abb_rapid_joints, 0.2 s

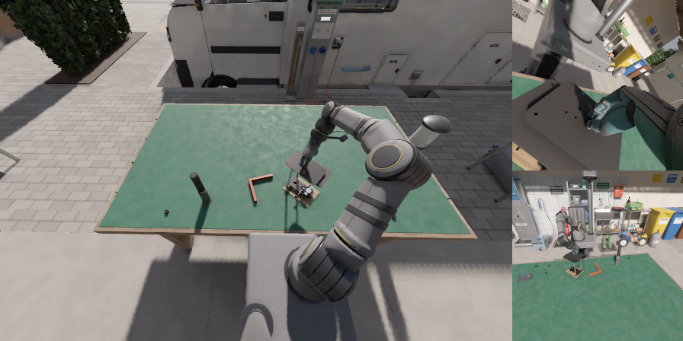R joints 44 48 48 80 -8 93 -133, 441 -36 225, 0 1 -100, -73 68 1, 1, tips 12 31 105, 19 45 105, 6 45 105. Torso joints 584. Base. Head 1 55. Camera 13 160 785, 57 1 -82, 2 -100 0
MoveAbsJ [43.8,48.0,48.4,80.1,-8.2,92.9,-133.3], vmax, fine, tool0;
g_MoveTo 1.0;
Set_thumb [12.2,31.5,104.7];
Set_index [19.5,44.8,105.5];
Set_middle [6.0,45.3,104.8];
Set_torso [583.6];
Set_base [0.0,0.0,0.0];
Set_head [1.1,54.9];

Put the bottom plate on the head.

MoveAbsJ [43.7,48.1,48.2,80.0,-9.1,93.3,-134.1], vmax, fine, tool0;
g_MoveTo 0.0;
Set_thumb [13.9,44.5,100.3];
Set_index [18.1,37.4,102.4];
Set_middle [4.9,38.8,101.3];
